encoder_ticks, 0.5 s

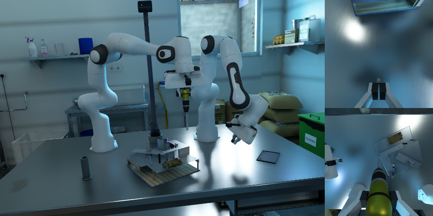R joints 26 14 31 94 -10 72 59, 440 145 390, 5 1 -100, 0 -100 -1, 35. L joints -45 7 25 152 42 46 44, 414 413 100, -5 -57 -82, -98 -12 14, 3. Camera 1630 -82 572, -98 9 -20, 10 99 -6
2343,2206,2400,3122,1938,2870,2720,35,1535,2124,2336,3780,2524,2569,2550,3

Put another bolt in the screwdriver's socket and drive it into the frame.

2371,2225,2410,3092,1928,2886,2754,24,1573,2137,2400,3770,2739,2762,2407,5
